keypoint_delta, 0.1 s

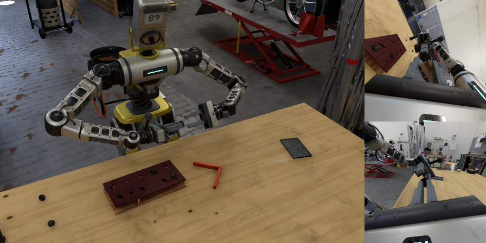R -12 801 1194, 87 0 49, 48 -26 -84, 9. L 31 800 1222, -86 1 -50, -30 -81 51, 34. Base. Camera 1794, 0 55 84, 100 0 0

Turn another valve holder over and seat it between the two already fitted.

R500500500502499496498501504 L499501500 B500500500
